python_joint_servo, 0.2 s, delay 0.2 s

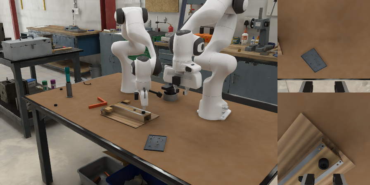R joints 53 27 1 121 -1 33 -83, 395 114 95, 0 0 -100, 67 74 0, 29. L joints 1 -26 -8 156 -4 50 -3, 430 399 259, 0 0 -100, 0 100 0, 34. Camera 1456 1135 686, -67 -67 -33, -70 71 -1
right.servo_j([0.930, 0.463, 0.024, 2.105, -0.016, 0.575, -1.445])
right.gripper.move(0.029)
left.servo_j([0.024, -0.446, -0.135, 2.724, -0.077, 0.864, -0.048])
left.gripper.move(0.034)

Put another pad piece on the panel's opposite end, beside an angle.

right.servo_j([0.903, 0.385, 0.001, 2.178, 0.002, 0.579, -1.394])
right.gripper.move(0.044)
